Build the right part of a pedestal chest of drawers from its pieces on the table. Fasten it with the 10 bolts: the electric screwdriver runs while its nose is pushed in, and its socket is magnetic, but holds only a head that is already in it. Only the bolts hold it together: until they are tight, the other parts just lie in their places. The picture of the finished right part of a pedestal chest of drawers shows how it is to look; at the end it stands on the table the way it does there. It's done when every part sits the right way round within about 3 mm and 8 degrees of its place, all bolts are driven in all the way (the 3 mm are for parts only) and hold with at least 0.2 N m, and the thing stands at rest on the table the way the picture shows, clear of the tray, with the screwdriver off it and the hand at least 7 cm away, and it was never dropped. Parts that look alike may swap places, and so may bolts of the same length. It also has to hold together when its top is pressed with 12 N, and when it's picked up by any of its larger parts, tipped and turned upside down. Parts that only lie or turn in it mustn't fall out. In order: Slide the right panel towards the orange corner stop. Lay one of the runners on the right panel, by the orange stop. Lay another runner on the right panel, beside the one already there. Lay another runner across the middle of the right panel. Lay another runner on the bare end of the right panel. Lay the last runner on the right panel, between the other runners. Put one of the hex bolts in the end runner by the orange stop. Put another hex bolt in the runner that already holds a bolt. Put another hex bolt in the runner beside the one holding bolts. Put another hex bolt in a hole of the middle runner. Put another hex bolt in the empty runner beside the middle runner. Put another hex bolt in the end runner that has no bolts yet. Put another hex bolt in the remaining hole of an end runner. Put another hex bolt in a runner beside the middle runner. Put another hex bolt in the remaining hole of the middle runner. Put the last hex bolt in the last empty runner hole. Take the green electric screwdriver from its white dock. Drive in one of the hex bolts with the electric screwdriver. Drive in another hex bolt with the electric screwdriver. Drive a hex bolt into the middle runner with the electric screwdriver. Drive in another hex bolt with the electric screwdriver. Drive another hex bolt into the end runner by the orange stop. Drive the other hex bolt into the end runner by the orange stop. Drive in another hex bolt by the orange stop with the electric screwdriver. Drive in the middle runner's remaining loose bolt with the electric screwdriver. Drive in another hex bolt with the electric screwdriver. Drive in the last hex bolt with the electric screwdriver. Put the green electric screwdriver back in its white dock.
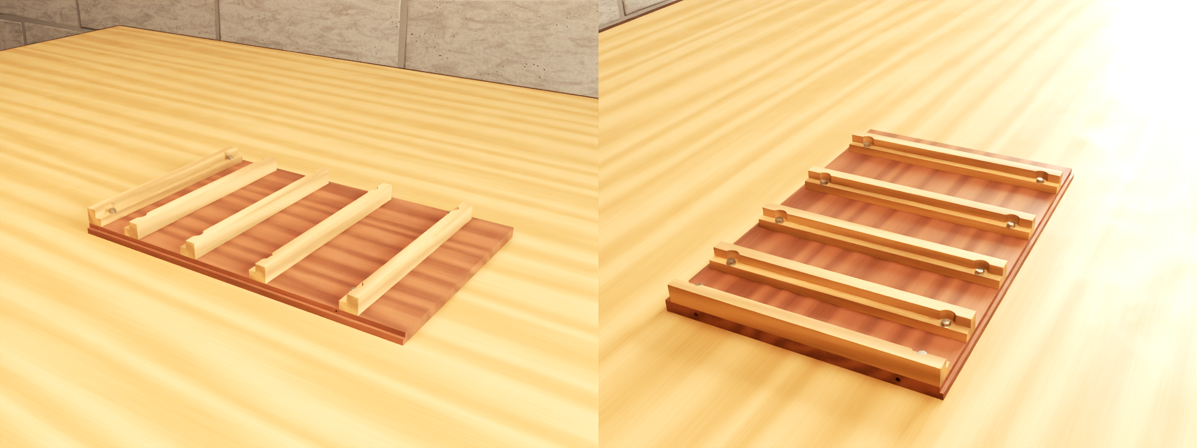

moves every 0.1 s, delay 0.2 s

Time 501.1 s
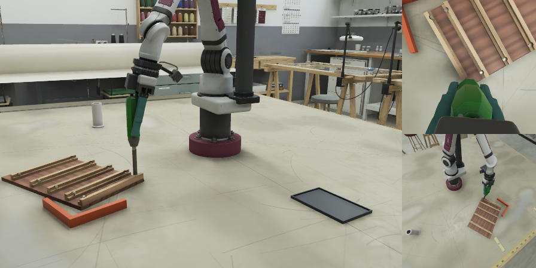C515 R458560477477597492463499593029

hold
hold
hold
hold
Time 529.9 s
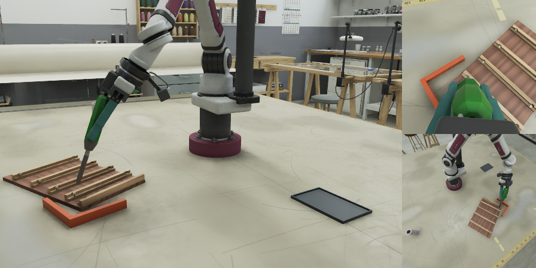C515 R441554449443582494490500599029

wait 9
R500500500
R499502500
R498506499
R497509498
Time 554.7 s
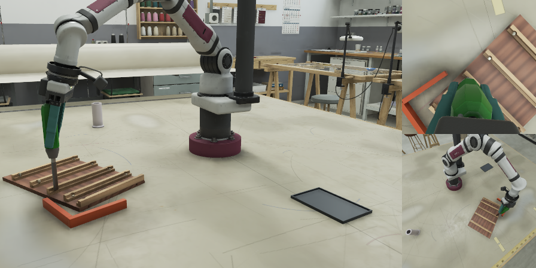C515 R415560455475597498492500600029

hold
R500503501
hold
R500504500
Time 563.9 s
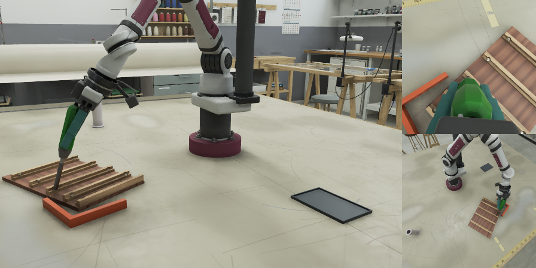C515 R423560456446584495491500600029

R506501500500501506500
R507502501500500507500
R507501502500500506500
R506498501500500504500
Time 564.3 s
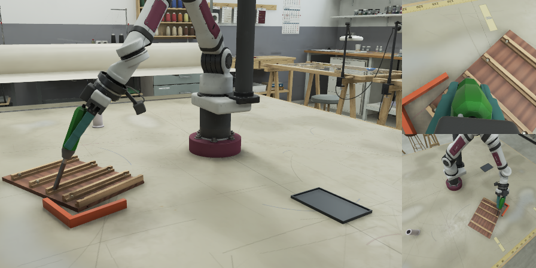C515 R426561456440580495492500600029

R504496501500500503500
R503496501
R502496500
R501495500
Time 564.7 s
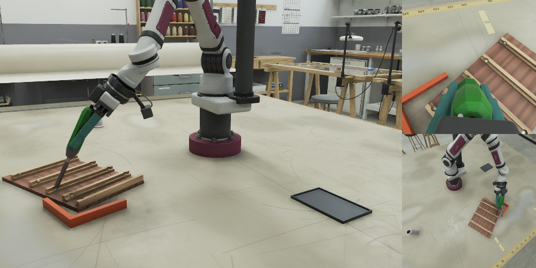C515 R428560456435576495491500600029

R499493502
R494491506500500498500
R487489510500500497500
R479488514500500496500
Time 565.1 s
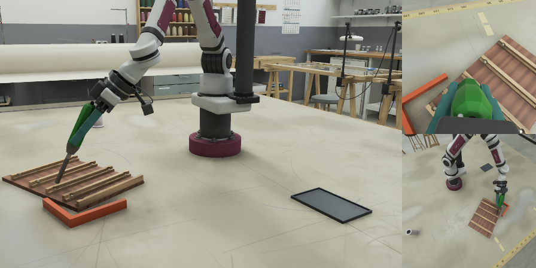C515 R428558457435576495491500600029

R474489515501500495500
R474492514501500496500
R479496513500500497500
R487499509
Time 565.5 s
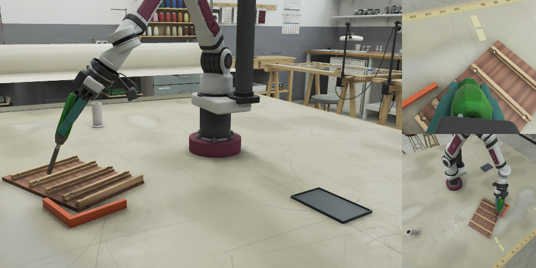C515 R418554463441581495491500600029

R494500504
R498500501500501500500
hold
R500499500500500500500
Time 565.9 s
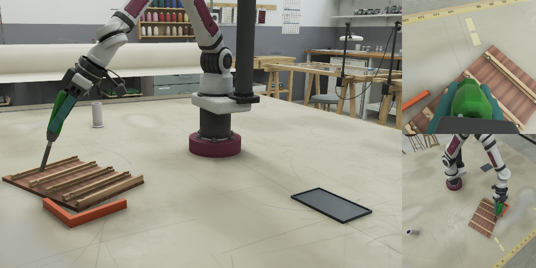C515 R413553466443582495491500600029

hold
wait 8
R500500500
R500502500
R499505499
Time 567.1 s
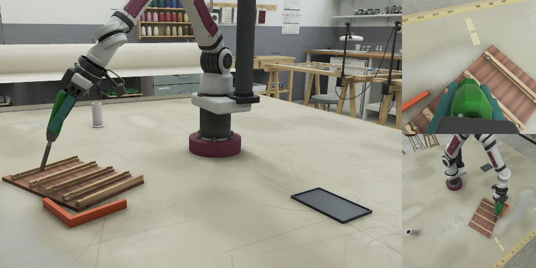C515 R413553466443582495491500600029

R498508499500500499500
R497509499
R497509499
R497506499
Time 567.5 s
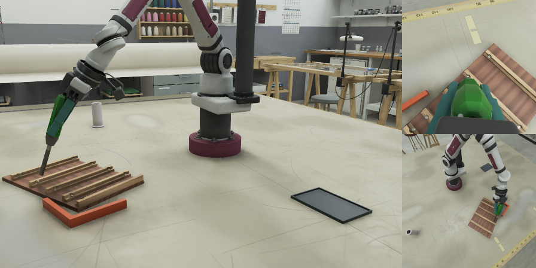C515 R412557466444583495491500600029

R497503500
R497501500
R497500499500500499500
R496499499500500498500
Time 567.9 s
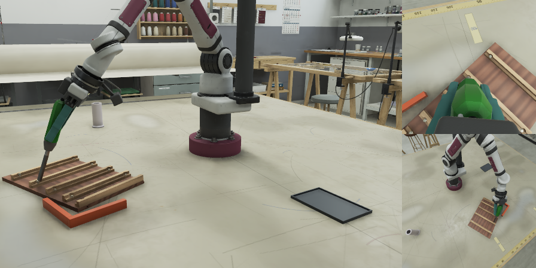C515 R411559466444583495491500600029

R495498499500500497500
R495497499500500495500
R495497499500500494500
R494498499500500494500
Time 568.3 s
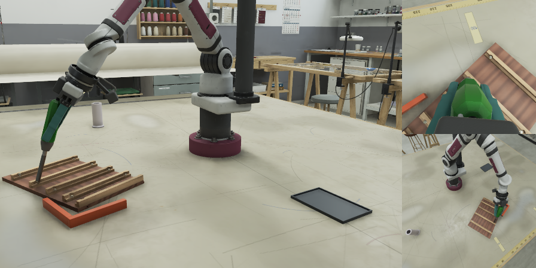C515 R409559465448585496492500600029

R494499499500500494500
R494499499500500494500
R494499499500500494500
R493499499500500494500
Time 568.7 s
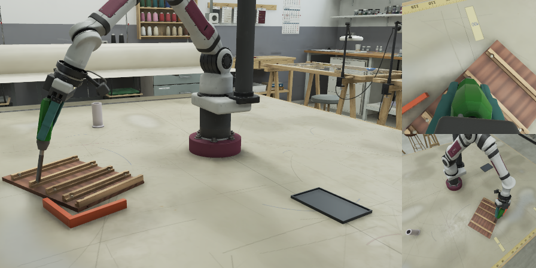C515 R406558465457590497492500600029

R493499500500500494500
R493499500500500494500
R493500499500500494500
R494500500500500495500
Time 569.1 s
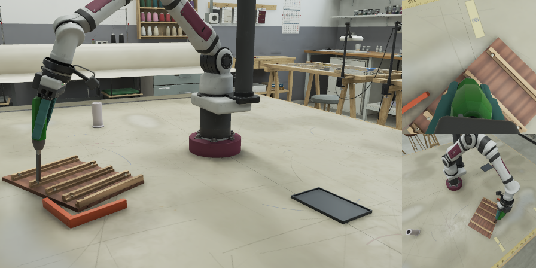C515 R403558465467594497492500600029

R495500500500500495500
R496501500500500496500
R497501500
hold
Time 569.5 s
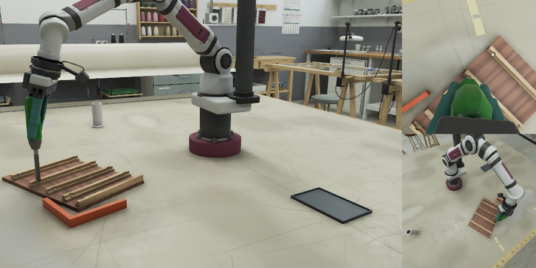C515 R401558465475597497492500600029

R499501500501500500500
hold
R500501500500500500500
hold
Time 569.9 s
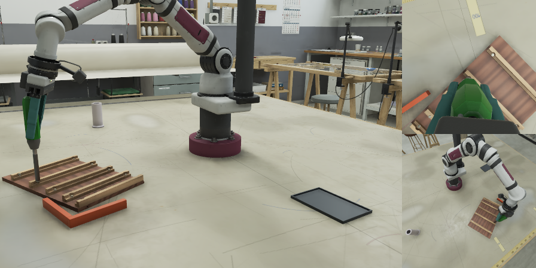C515 R401558465475597498492500600029

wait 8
R500502500
R500503500
R500504500
R500506500
R500506500
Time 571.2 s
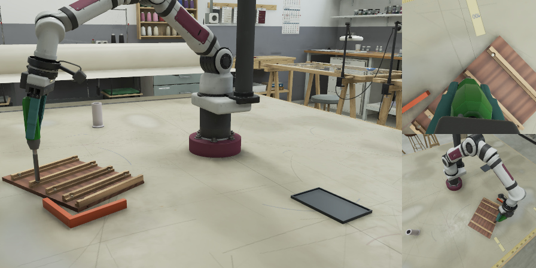C515 R401558465475597498492500600029

R500506501
hold
R502506501
R502506501
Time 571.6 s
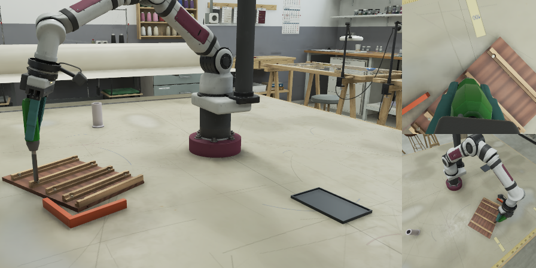C515 R400559465474596497492500600029

hold
hold
hold
R500504501
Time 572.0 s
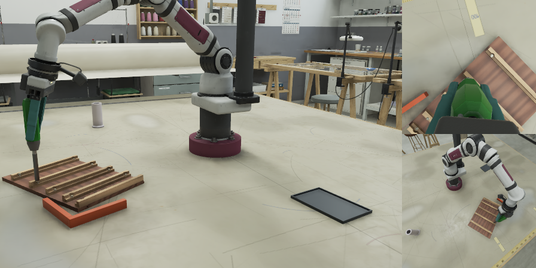C515 R401559465475597498492500600029

hold
hold
hold
R501504500
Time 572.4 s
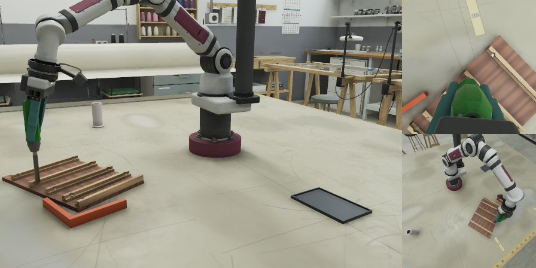C515 R400559465475597498492500600029

hold
hold
R500504500
hold
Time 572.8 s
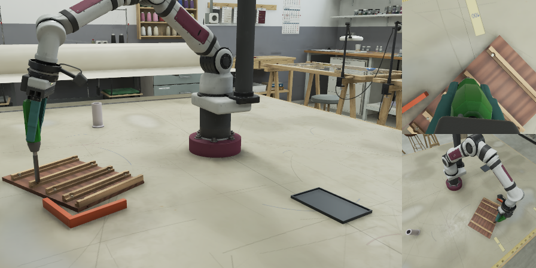C515 R400559465475597498492500600029

hold
hold
R500504500
hold
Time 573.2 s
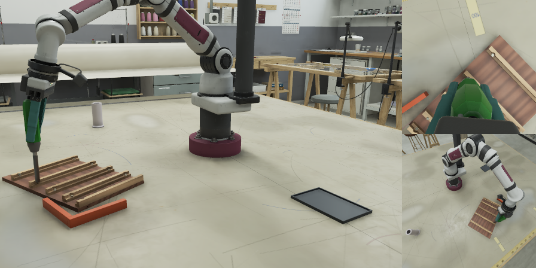C515 R400560465475597498492500600029

hold
hold
hold
hold
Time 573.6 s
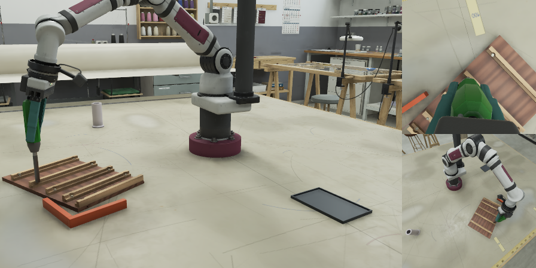C515 R400560465475597498492500600029

hold
R500504500
hold
hold
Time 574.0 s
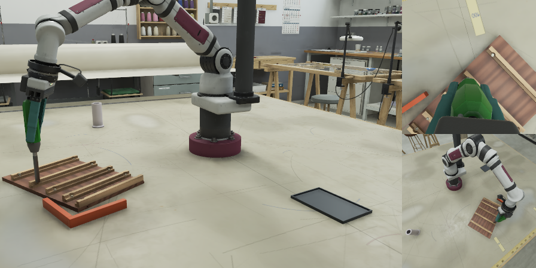C515 R400560465475597498492500600029

hold
hold
hold
hold
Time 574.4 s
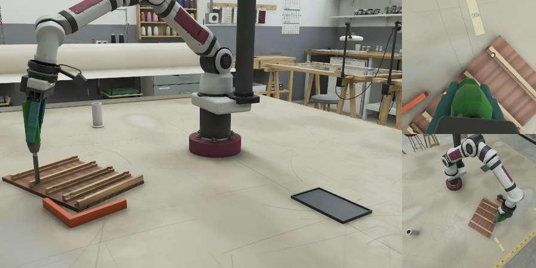C515 R400560465475597498492500600029

hold
hold
R500504501
hold
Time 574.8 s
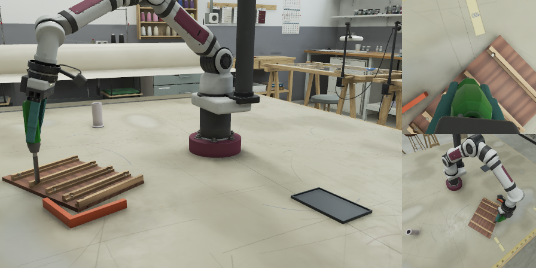C515 R400560465475597498492500600029

hold
hold
R500504500
hold
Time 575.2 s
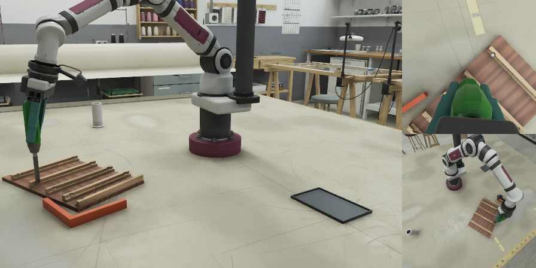C515 R400560465475597497492501600029

R501504500
hold
hold
hold
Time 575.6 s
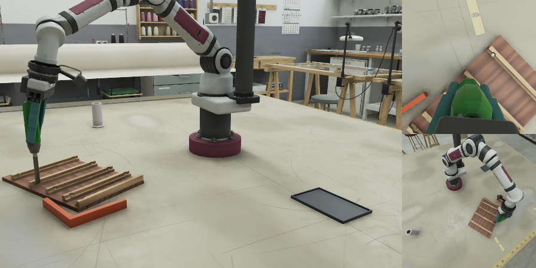C515 R400560465475597498492500600029

hold
hold
hold
hold
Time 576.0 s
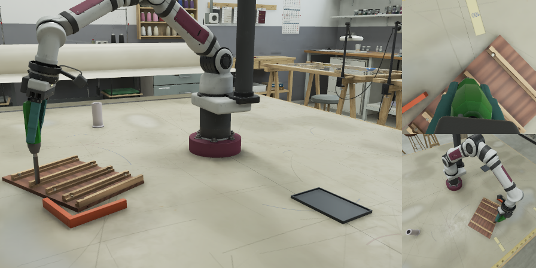C515 R400560465475597498492500600029

hold
hold
hold
hold
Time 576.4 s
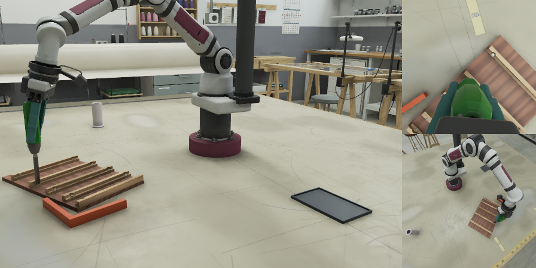C515 R400560465475597498492500600029

hold
hold
hold
hold
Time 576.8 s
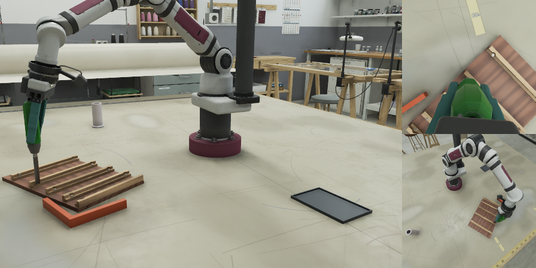C515 R400560465475597498492500600029

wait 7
R501501500
R501499501
R502498501500500501500
R503498501500500502500
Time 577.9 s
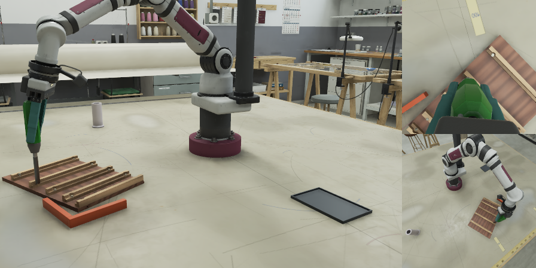C515 R401560465475597497492500600029

R504498500500500502500
R505498500501500503500
R505498501501500503500
R505498501500500503500
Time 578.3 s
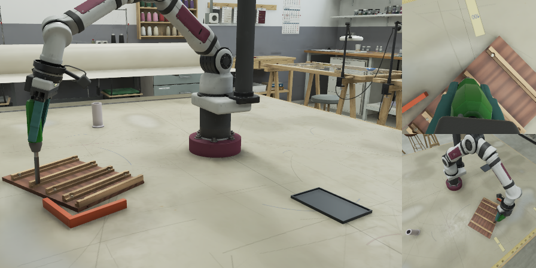C515 R402560465471596497492500600029

R505498501500501504500
R505498500500500504500
R505498500500500504500
R506499500500500504500
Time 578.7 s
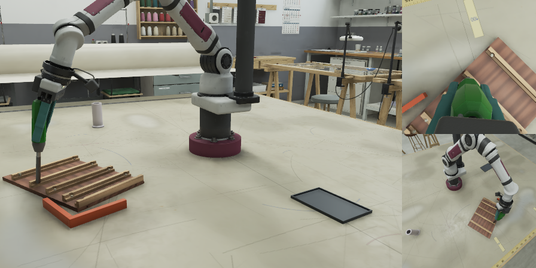C515 R404559466463593497492500600029

R506499500500500504500
R506500501500500504500
R506500501500500504500
R506499501500500504500
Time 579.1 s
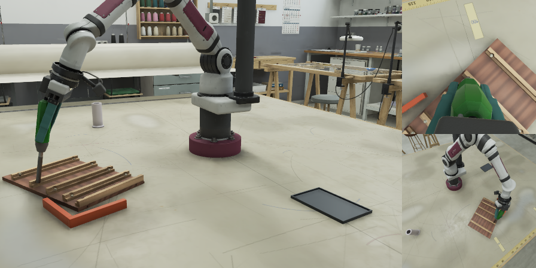C515 R406560466457590497492500600029

R506500501500500504500
R505500501500500504500
R505500501500501504500
R505500500500500504500
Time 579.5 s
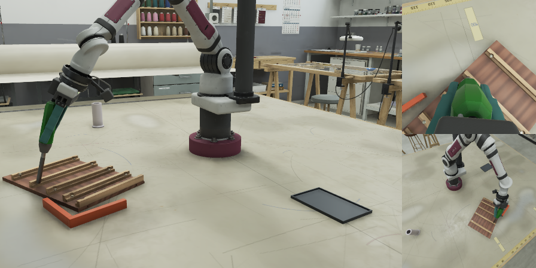C515 R408560466451587496492500600029

R506500500500500504500
R506500500500500505500
R506502500500500506500
R507502500500500507500
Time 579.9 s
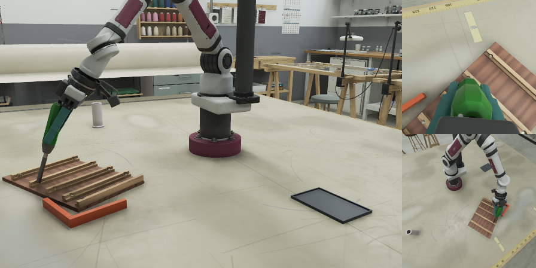C515 R410561466444582495492500600029

R507500500499500506500
R506498501499500504500
R504497501500500502500
R502496501
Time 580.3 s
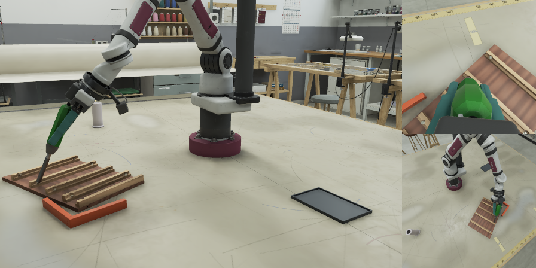C515 R413561466437578495492500600029

R501496501
R501495501
R499492502
R493490506500500499500
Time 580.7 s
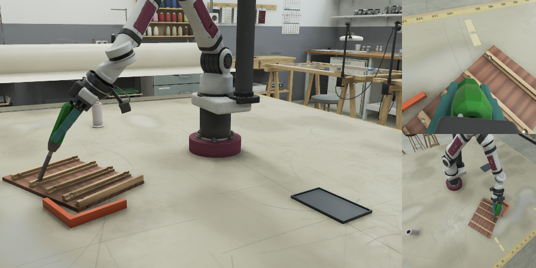C515 R414560466436577495492500600029

R485488511501501498500
R476489517501501496500
R470490521500500495500
R470493519500500496500
